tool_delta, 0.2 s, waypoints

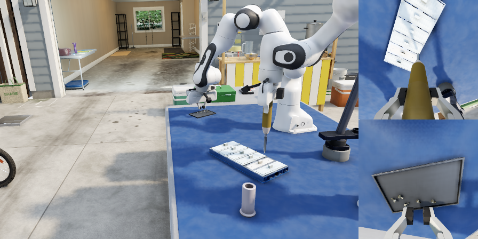R 128 518 1739, -1 100 0, -92 -1 -39, 15. L 337 329 1064, 0 100 1, 51 0 86, 35. Camera 1322, -1 33 95, 100 3 0

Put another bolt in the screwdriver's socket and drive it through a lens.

R500500500 L497501504500500500490
